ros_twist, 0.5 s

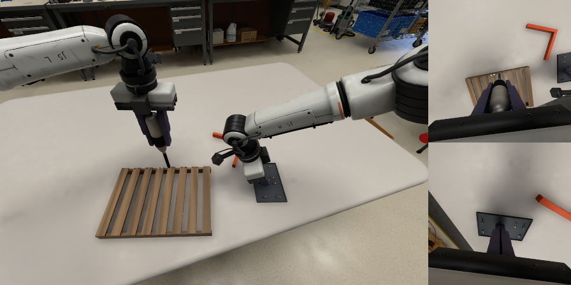R 442 -160 19, 1 -44 -90, 100 2 0, 2. L 479 164 171, -4 0 -100, 0 -100 0, 36. Base. Head 1 48. Camera 149 2 533, 67 2 -74, 2 -100 0

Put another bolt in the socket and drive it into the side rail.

right_twist: {linear: {x: 0.000, y: 0.000, z: 0.000}, angular: {x: 0.00, y: 0.00, z: 0.00}}
right_gripper: {position: 0.000}
left_twist: {linear: {x: 0.000, y: -0.001, z: -0.009}, angular: {x: 0.00, y: 0.00, z: 0.00}}
left_gripper: {position: 0.026}
cmd_vel: {linear: {x: 0.000, y: 0.000}, angular: {z: 0.000}}
head: {pan: 0.00, tilt: 0.00}
